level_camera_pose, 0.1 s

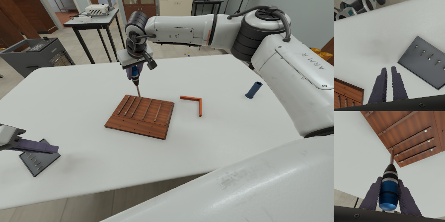R -167 313 496, -33 85 42, -79 0 -61, 37. L -447 428 161, 27 95 18, -95 29 -12, 12. Base. Head -20 50. Camera 492, 0 77 64, 100 0 0
R458578374467585542421500439037 L388607290527595518405529488012 B500500500 E500500

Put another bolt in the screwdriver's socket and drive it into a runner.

R458578374467585542421500439027 L384607289520597514402521500012
